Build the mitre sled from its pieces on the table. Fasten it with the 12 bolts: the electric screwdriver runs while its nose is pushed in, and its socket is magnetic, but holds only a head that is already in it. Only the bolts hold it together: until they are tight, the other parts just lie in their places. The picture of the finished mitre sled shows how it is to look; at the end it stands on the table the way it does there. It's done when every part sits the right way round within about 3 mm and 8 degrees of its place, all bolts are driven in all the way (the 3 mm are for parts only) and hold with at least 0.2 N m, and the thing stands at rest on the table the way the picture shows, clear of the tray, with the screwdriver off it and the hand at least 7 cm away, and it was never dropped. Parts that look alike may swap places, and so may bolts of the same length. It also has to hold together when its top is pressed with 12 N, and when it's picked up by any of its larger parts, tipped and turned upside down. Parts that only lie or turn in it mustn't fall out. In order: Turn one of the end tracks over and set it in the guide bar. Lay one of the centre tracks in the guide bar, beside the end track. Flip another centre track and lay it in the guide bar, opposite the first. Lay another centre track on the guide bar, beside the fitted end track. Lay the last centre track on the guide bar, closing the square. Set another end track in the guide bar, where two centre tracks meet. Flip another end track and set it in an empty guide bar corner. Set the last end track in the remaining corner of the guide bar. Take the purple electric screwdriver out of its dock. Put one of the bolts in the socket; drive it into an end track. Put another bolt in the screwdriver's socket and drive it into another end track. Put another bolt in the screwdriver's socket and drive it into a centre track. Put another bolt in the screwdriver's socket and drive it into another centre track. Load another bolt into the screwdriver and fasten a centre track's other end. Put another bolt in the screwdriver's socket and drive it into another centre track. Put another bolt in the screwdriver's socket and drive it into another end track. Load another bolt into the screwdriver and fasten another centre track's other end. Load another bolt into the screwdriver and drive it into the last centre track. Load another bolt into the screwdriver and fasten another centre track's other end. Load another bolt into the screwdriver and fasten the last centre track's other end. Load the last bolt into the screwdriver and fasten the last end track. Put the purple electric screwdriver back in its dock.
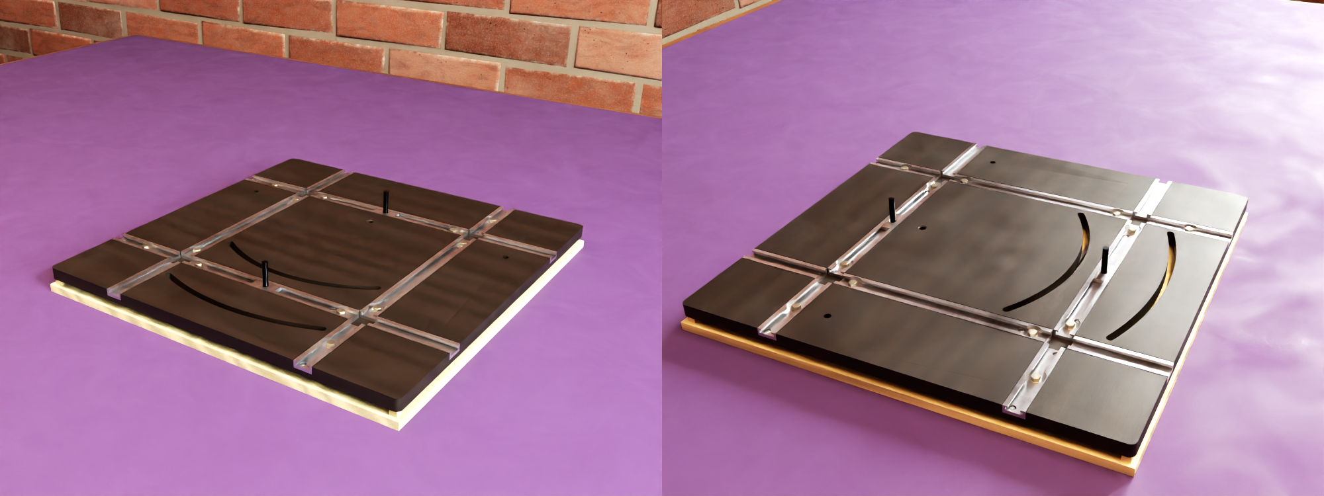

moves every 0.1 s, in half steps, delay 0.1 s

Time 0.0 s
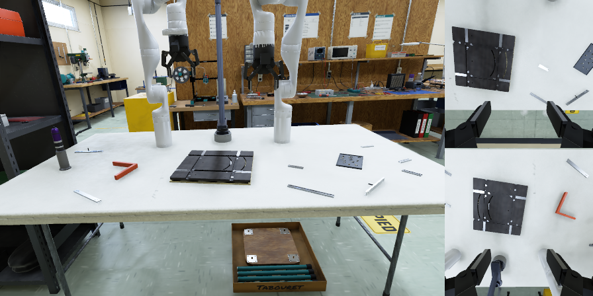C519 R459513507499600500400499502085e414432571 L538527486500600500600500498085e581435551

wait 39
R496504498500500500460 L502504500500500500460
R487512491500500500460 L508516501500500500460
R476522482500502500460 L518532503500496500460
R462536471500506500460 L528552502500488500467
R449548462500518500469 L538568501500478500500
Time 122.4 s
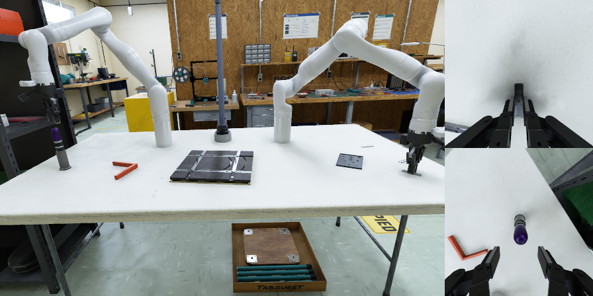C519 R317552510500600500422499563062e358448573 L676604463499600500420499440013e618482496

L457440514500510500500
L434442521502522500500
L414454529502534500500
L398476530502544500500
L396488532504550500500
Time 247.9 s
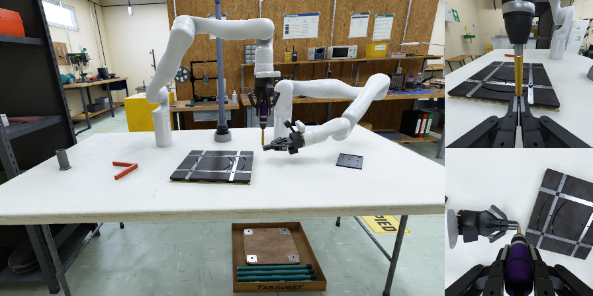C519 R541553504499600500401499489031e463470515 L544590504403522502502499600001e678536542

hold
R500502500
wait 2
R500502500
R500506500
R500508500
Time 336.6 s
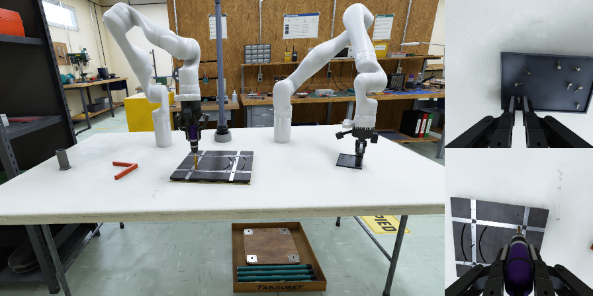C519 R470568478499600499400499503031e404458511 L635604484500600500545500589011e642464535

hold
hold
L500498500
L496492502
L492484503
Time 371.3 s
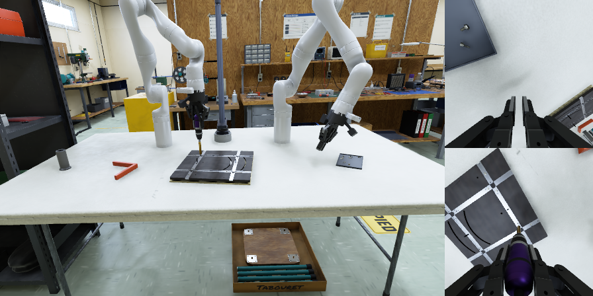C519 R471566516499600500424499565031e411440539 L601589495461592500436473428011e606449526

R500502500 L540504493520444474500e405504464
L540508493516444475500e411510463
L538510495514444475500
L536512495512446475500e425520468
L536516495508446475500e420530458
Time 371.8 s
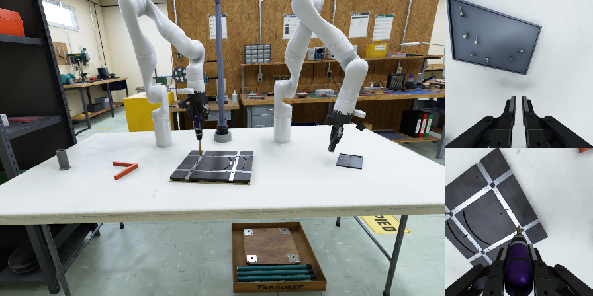C519 R471567516499600500424499565031e412440538 L612591493483598499479495402011e584450518

L542526495506442475500
R500500500 L544532494504448478500
L530532496503468486500e490526471
L516526499502488494500
L508518499
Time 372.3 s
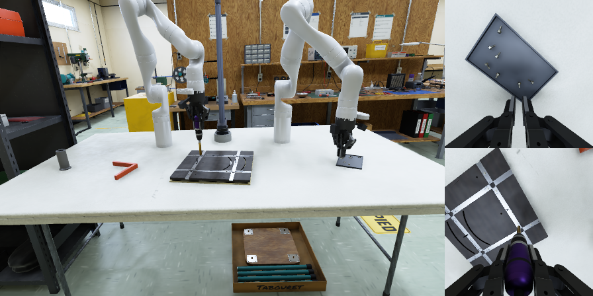C519 R471567516499600500424499565031e412440538 L621597491500600500519500402011e572458508

L504510500
L502506500
hold
hold
hold
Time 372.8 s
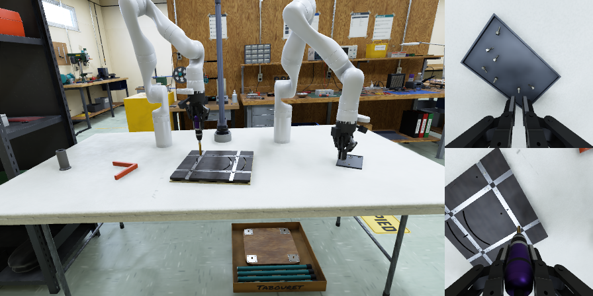C519 R471567516499600500424499565031e412440538 L622600491500600500519500402011e573459506

hold
hold
hold
hold
hold
hold
hold
hold
hold
hold
hold
hold
hold
hold
hold
R500498500
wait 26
L502504500
R500500500 L508510501
R500502498 L512516503
L512516503
R500502500 L508514501
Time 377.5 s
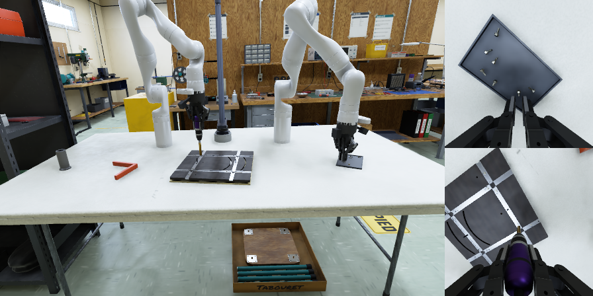C519 R471567516499600500424499565031e412440538 L624601492500600500519500402011e575460504

R502502500 L504510500
R500504500 L502506500
R500504500 L500504500
R500504502 L500502500500500500496
hold
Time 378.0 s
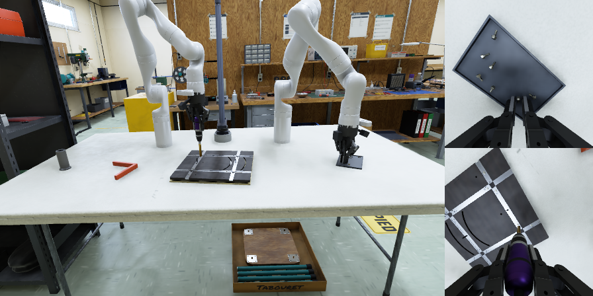C519 R471568516499600500424499565031e412441537 L625604492500600500519500402011e577462503

R500500500
hold
L500498502500504500500
L500492502500516500500
L500488500500530500500
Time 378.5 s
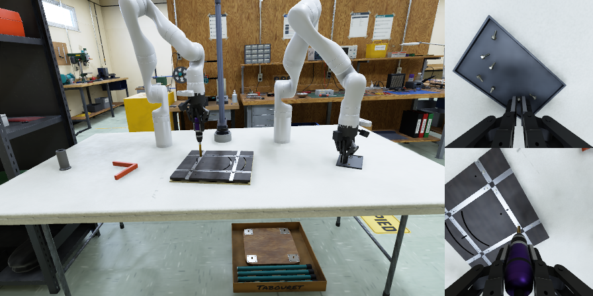C519 R471569516499600500424499565031e412441537 L625604492500600500518500402006e577462503

L502490498500544500500
L504496498500554500500
L504504500500554500500
L500508500498544500500
L500508500498524500500
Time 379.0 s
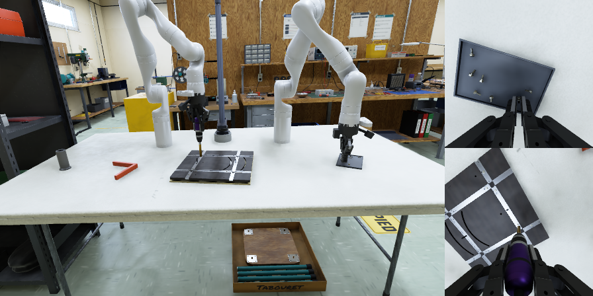C519 R471569516499600500424499565031e412441537 L625603492500600500474500403006e581458506

L500504500
L500504500
L500504500500500500504
hold
hold
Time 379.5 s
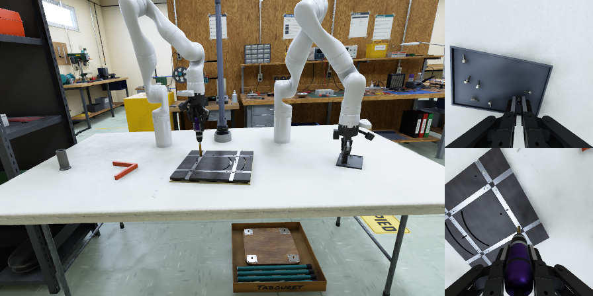C519 R471569516499600500424499565031e412441537 L625604492500600499467499405007e584458507

hold
L498500502
L494498502
L490498503
L492500501
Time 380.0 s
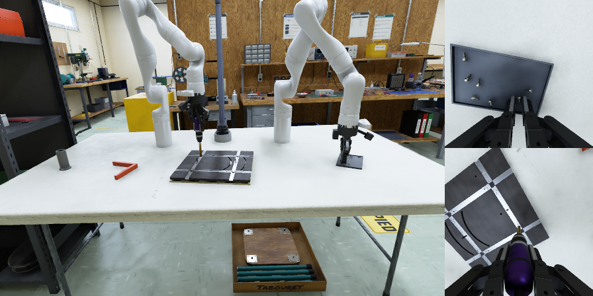C519 R471569516499600500424499565031e412441537 L624604492500600499467499405010e584458507

L494502502
L498502502
L500502500
hold
L500502500
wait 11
L500502500500500500495
R498498502 L500502500500500500495
L500500500500500500495
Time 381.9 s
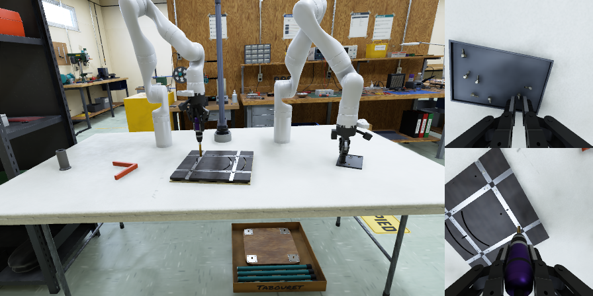C519 R471569516499600500424499565031e412441537 L623604492500600499467499405010e583458507

R498500498 L500502500500500500495
hold
R502502498 L500500500
hold
hold
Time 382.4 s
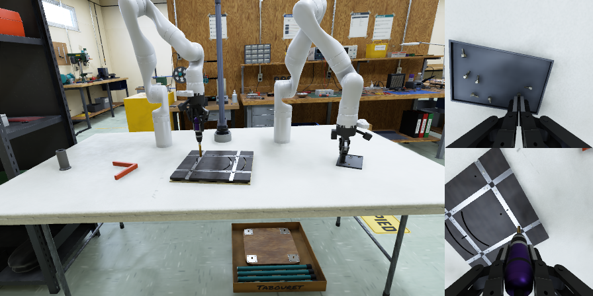C519 R471569516500600501424499565031e412441537 L623604492500600499467499405001e583458507

R500502502
R498506502
R498508502
R496510502
hold
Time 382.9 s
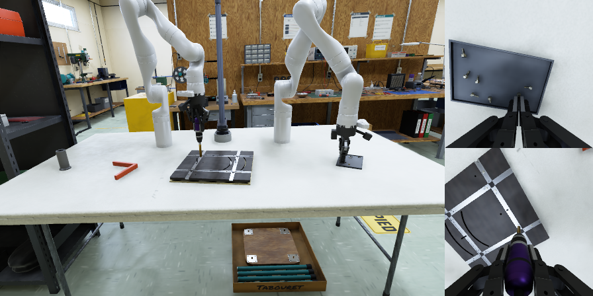C519 R471569516499600500424500565031e412441537 L623604492500600499467499405001e583458507

R498508502
hold
R498508500
hold
hold
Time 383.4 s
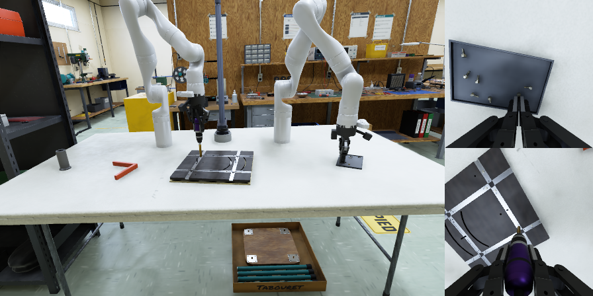C519 R471570516500600500424500565031e412441537 L623604492500600499467499405001e583458507

hold
R498508502
hold
hold
hold
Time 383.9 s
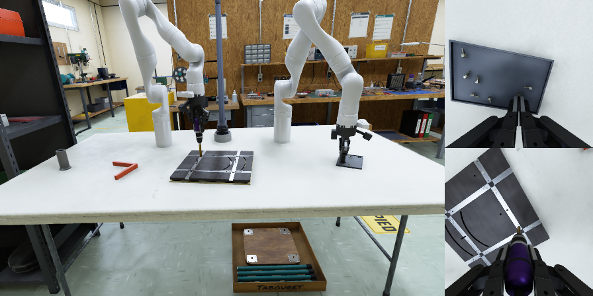C519 R471570516500600500424500565031e412441536 L623604492500600499467499405001e583458507

hold
hold
hold
hold
hold
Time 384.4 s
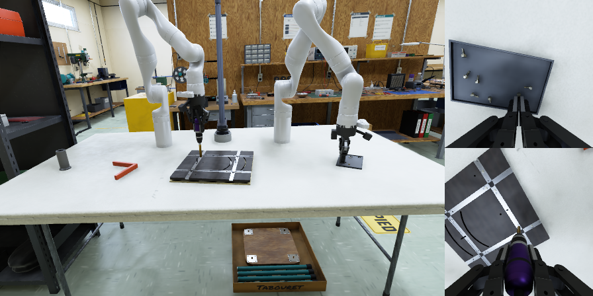C519 R471570516500600500424500565031e412441536 L623604492500600499467499405001e583458507

hold
R498508500
hold
hold
hold
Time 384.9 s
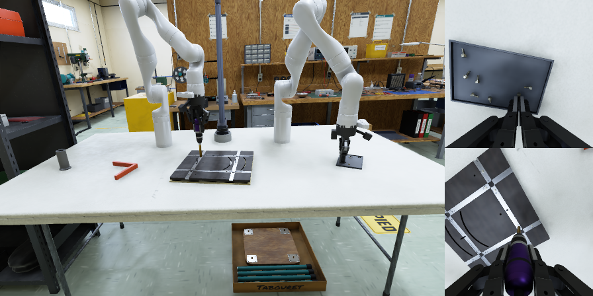C519 R471570516500600500424500565031e413441536 L623604492500600499467499405001e583458507

hold
hold
hold
hold
hold
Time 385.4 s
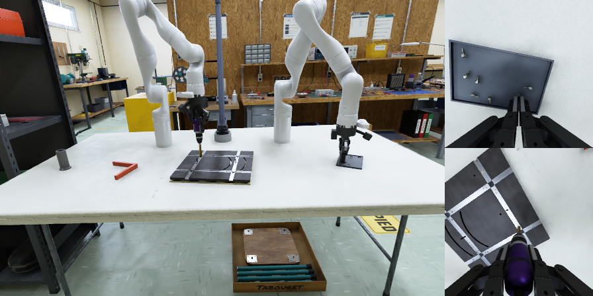C519 R471570516500600500424500565031e413441536 L623604492500600499467499405001e583458507

hold
hold
hold
hold
hold
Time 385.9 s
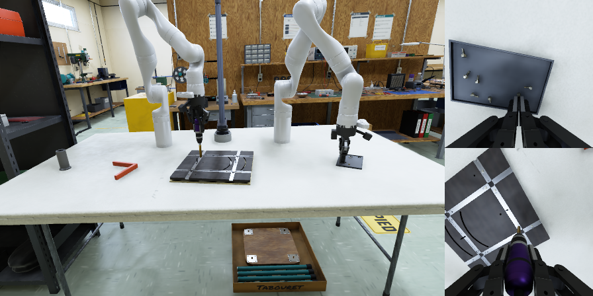C519 R471570516500600500424500565031e413441536 L623604492500600499467499405001e583458507

hold
hold
hold
hold
hold
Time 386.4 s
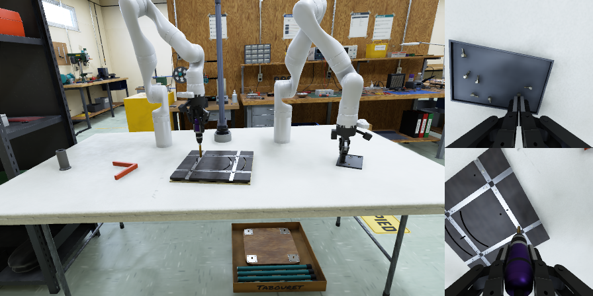C519 R471570516500600500424500565031e413441536 L623604492500600499467499405001e583458507

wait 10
R498502500 L498490500
R500498500 L496474500
R500494500 L486452501500502502500
R500492500 L474438502500508504500
R502478500 L460444503499524510500e482466546
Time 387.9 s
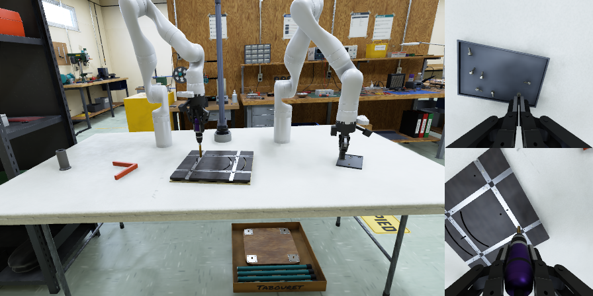C519 R471570516500600500424499565031e412441536 L623600493500600499467499405001e580454511

R504462498 L450464508500542520500
R510444497 L447482510498552526500e551480534
R518428497500498502500 L450490508494554527500e579480538
R544422492 L452492508490554527500e589486539
R565430489500496502500 L454494506488552527500e591492537
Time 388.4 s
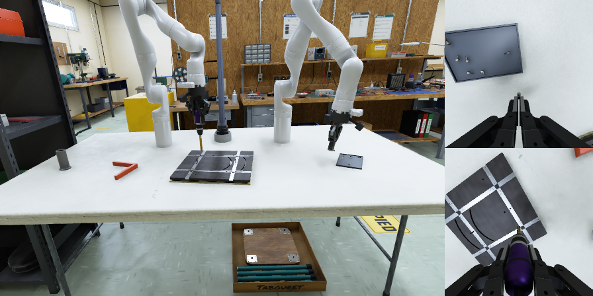C519 R472560516500600500424500565031e410438543 L611590494485599500440491420001e587447522

R585450485 L456496506484550527500e593500535
R597474484500496500500 L456498506482550528500e593508531
R603492484500494500500 L456498508480548528500e597514530
R605498483 L456498508478548528500e601520532
R607500481500496498500 L454500508476548528500e607530531
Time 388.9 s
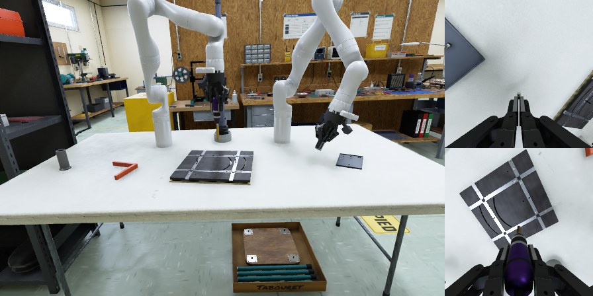C519 R492547512499600500422499562031e423444532 L599589496462593501415466459001e610447531

R609500481500496498500 L452500508474546528500e609538533
R609498479500496500500 L454498508472544528500e607546531
R607500481500494500500 L454498506468544529500
R601502480 L452500506466544529500
R591506483498498498500 L452500508464542529500
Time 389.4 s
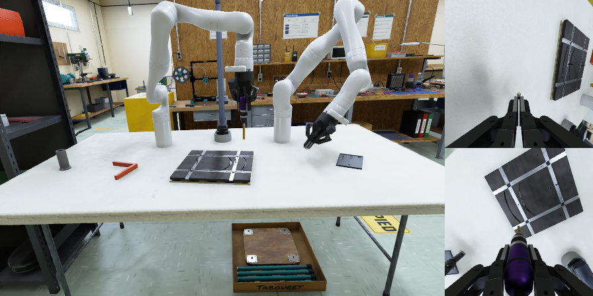C519 R524547507498600501419498559031e448457521 L586588498440580501421440512001e636457538

R571506486498498498500 L454498508462538529500
R548508492 L454498508462536529500
R528506494 L454498508460536527500
R514506497 L454498508458534527500
R506504498 L454498508456530528500
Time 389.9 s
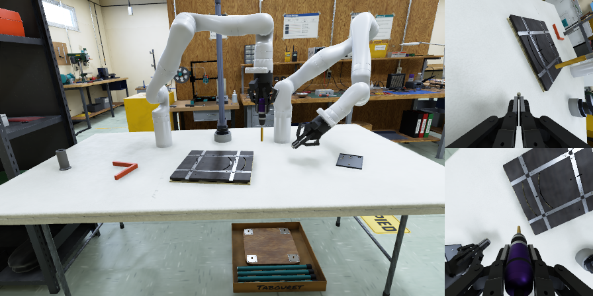C519 R540549504499600500418499557031e464467519 L573588500422563502450437559001e655474541

R502504500 L454498508456528528500
L456498506454526528500
L456500506452524528500
R500498500 L456502508450522528500
L454502508450520528500
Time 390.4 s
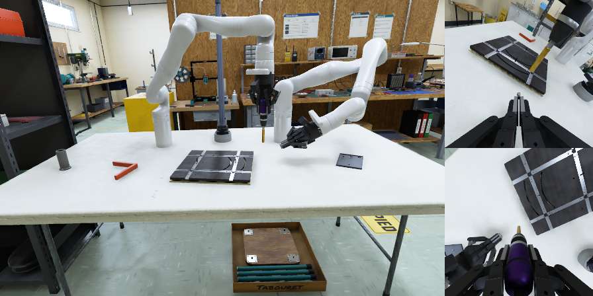C519 R541550503499600500418499557031e464467519 L561587502409542501484462591001e672501545

L452508506454516526500
L446518504460512521500
L446518504471508516500
L456510504
L472502500
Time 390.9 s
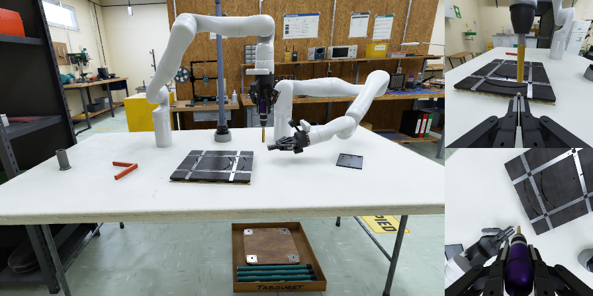C519 R541550503499600500418499557031e464467519 L548590504403522502502498600001e679534545

hold
hold
hold
hold
hold
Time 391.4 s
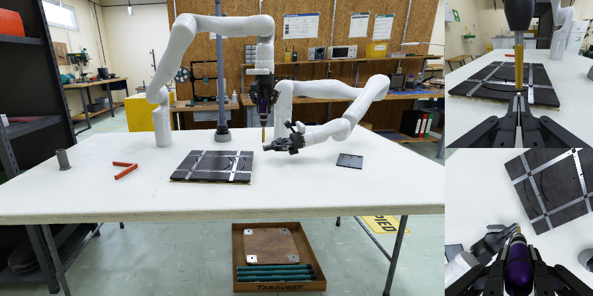C519 R541550503499600500418499558031e464467519 L544591504402522502502499600001e678536543

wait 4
L500500500498500500500
hold
L498500500500500500500
hold
hold
hold
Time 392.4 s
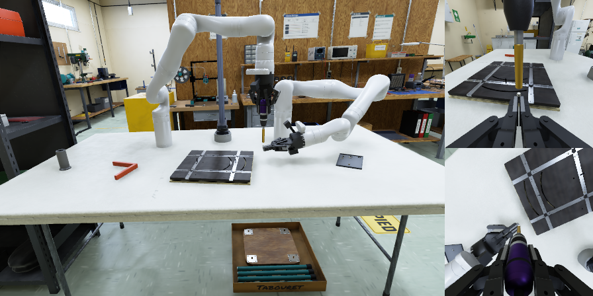C519 R541550503499600500418499558031e464467519 L544591504402522502502500600001e678537543

hold
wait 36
R500500500500492500500
R500504500500480500500
R498510500500472500500
R498510500500468500500
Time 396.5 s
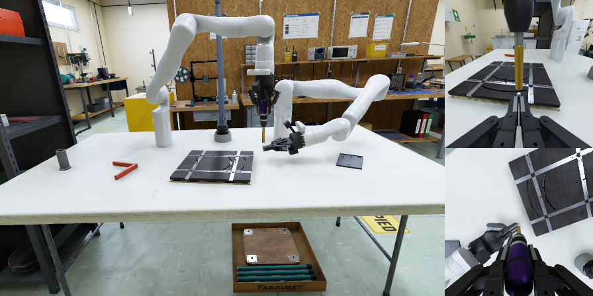C519 R541551503499600500413499549031e464468519 L544591504402522502502499600001e678537543

R500506500500468500500 L502498500
R500504500500472500500
R500506500500480500500
R500504498500490500500
R500502500500496500500
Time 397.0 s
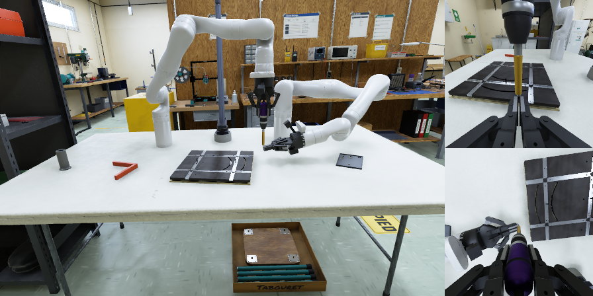C519 R541553503499600500404499527031e464469517 L544591504403522502502499600001e678536543

hold
R500502502
R500502502
hold
R500502500
R500504500
R500508500
R498508500
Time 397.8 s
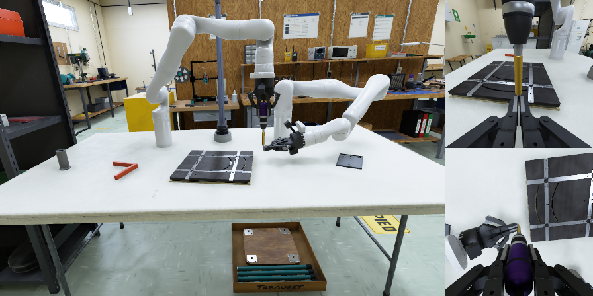C519 R541553503499600499404499526031e464469517 L544591504403522502502500600001e678536543

hold
R498504500 L498496502
R500500500
R500498500500490500500
R500500500500476500500
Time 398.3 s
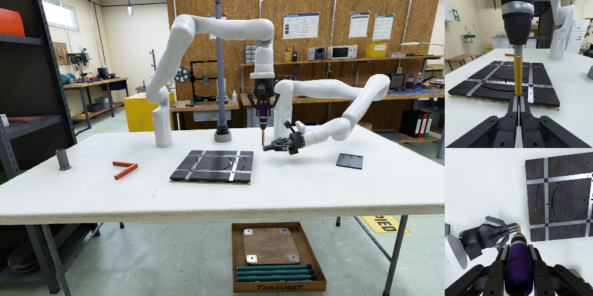C519 R541553503499600500404499526031e463469516 L544591504403523502502500600001e678536543

R500504500500474500500
R500508498500486500500e499510488
R498510498
L500498500
R498504500
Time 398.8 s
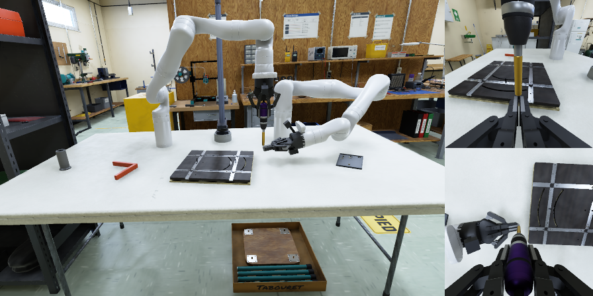C519 R541554504500600500401500512031e463470515 L544591504403523502502500600001e678536543

R500500500
R500498500500492502500
R500500500500476502500
R500504498500474500500
R500508498500486500500
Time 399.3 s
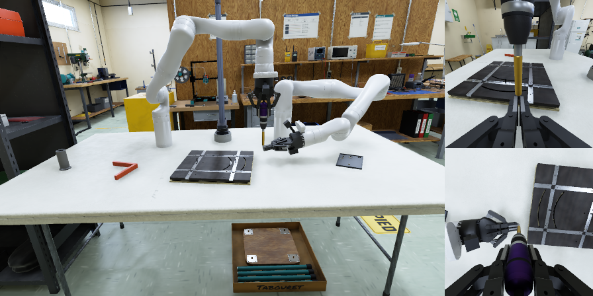C519 R541553504499600500400499504031e463471515 L544591504403522502502500600001e678536543

R498508500
hold
hold
R500498500
R502498500500492502500
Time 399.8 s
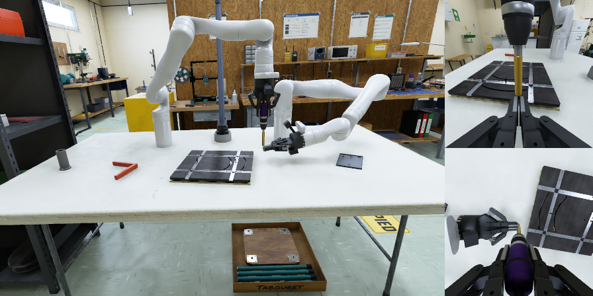C519 R541554504500600500400500497031e463471514 L544591504403523502502500600001e678536543

R502500500500476500500
R500504500500474500500
R498508500500486500500
R498510500
hold
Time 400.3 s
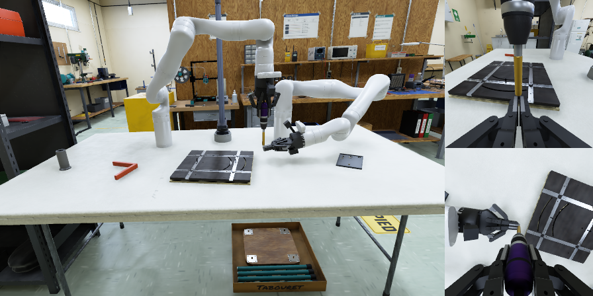C519 R541553504499600500401499484031e463472514 L544591504403523502502500600001e678536543

R500504500
R500502500
R500502500
hold
hold
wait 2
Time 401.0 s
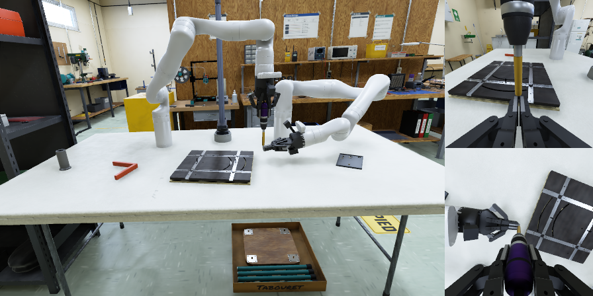C519 R541554503499600500401499483031e463472514 L544591504403523502502500600001e678536543

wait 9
R500500500
R500498502
R500498502500498500500
R500498502500496500500
R500500500500496500500
R500502500
